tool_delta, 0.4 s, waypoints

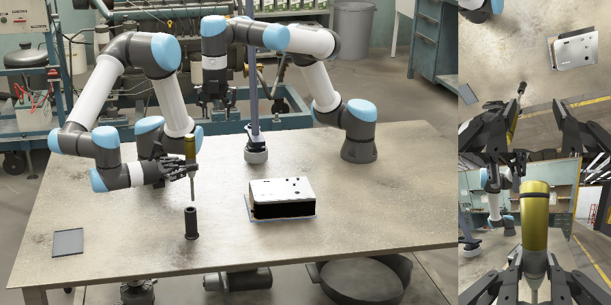R -144 791 1596, 94 1 34, 34 0 -94, 33. L -57 658 1694, -1 100 0, 99 0 -13, 58. Camera 1045, -1 43 90, 100 3 0

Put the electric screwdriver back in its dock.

R486505486496500500490 L500500500
